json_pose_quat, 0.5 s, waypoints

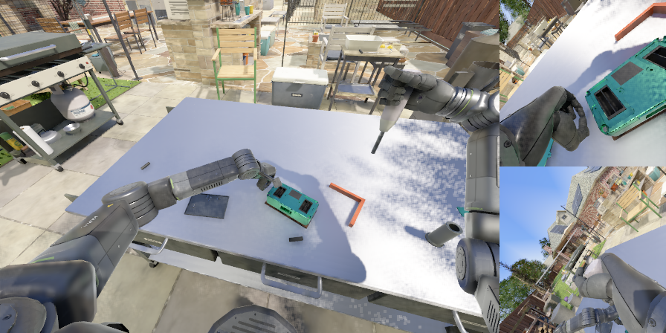R 571 -161 436, -39 92 9, 92 39 2, 0, tips 37 65 103, 20 35 72, 5 33 72, -9 28 69, -21 27 68. L 561 71 25, 0 1 -100, -91 42 0, 0, tips 17 -39 106, 19 -53 108, 7 -43 71, -10 -40 64, -21 -39 58. Base. Head 14 42. Camera 106 19 598, 68 17 -71, 23 -97 -2
{"right": {"position": [0.571, -0.161, 0.436], "rotation": [0.609, -0.368, -0.567, -0.414], "gripper": 0.000, "thumb": [0.037, 0.065, 0.103], "index": [0.020, 0.035, 0.072], "middle": [0.005, 0.033, 0.072], "ring": [-0.009, 0.028, 0.069], "little": [-0.021, 0.027, 0.068]}, "left": {"position": [0.561, 0.071, 0.025], "rotation": [0.002, -0.539, 0.842, 0.004], "gripper": 0.000, "thumb": [0.017, -0.039, 0.106], "index": [0.019, -0.053, 0.108], "middle": [0.007, -0.043, 0.071], "ring": [-0.010, -0.040, 0.064], "little": [-0.021, -0.039, 0.058]}, "base": [0.000, 0.000, 0.000], "head": [0.236, 0.729]}

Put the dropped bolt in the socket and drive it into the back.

{"right": {"position": [0.571, -0.134, 0.437], "rotation": [0.607, -0.370, -0.570, -0.412], "thumb": [0.034, 0.074, 0.096], "index": [0.021, 0.045, 0.053], "middle": [0.005, 0.043, 0.056], "ring": [-0.011, 0.040, 0.051], "little": [-0.023, 0.041, 0.046]}, "left": {"position": [0.562, 0.071, 0.040], "rotation": [0.004, -0.537, 0.844, 0.006], "thumb": [0.017, -0.040, 0.106], "index": [0.019, -0.051, 0.107], "middle": [0.007, -0.044, 0.071], "ring": [-0.010, -0.041, 0.064]}}
